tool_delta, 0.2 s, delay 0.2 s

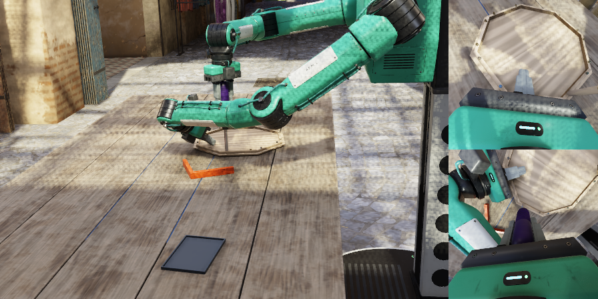R -21 408 1743, 0 100 0, 81 0 58, 33. L -72 564 1835, 58 64 51, 66 1 -75, 0. Base. Camera 589, -2 31 95, 100 5 0

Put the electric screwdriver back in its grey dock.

R501501478499500500490 L495501504500499499500 B500500500
